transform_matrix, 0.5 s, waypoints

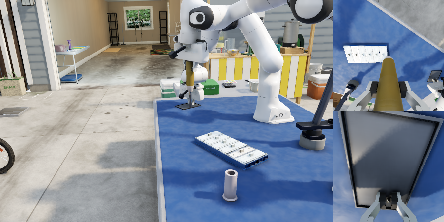R 450 -690 776, 1 0 -100, 61 -79 1, 9. L 540 -106 1119, 1 0 -100, 49 -87 1, 35. Camera 710 1047 1322, -5 -94 -33, -100 6 -3
right matrix: 0.793 0.609 0.007 0.450 0.609 -0.793 -0.001 -0.690 0.005 0.005 -1.000 0.776; gripper: 0.009
left matrix: 0.870 0.493 0.012 0.540 0.493 -0.870 -0.002 -0.106 0.010 0.007 -1.000 1.119; gripper: 0.035

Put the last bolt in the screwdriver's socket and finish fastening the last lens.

right matrix: 0.801 0.599 0.007 0.450 0.599 -0.801 -0.001 -0.691 0.005 0.005 -1.000 0.788; gripper: 0.015
left matrix: 0.870 0.493 0.012 0.540 0.493 -0.870 -0.002 -0.106 0.010 0.007 -1.000 1.120; gripper: 0.025
